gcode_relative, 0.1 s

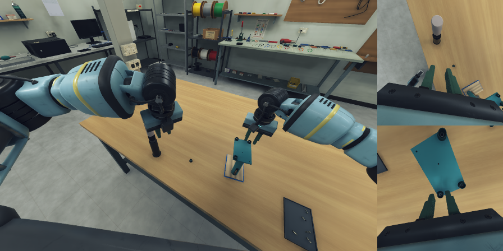R 570 -230 162, 0 1 -100, 43 90 1, 26. L 473 131 271, 22 15 -96, 58 -82 0, 26. Base. Camera 175 9 600, 72 8 -69, 11 -99 0

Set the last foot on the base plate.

T1 G91 G1 X0.1 Y0.0 Z12.4
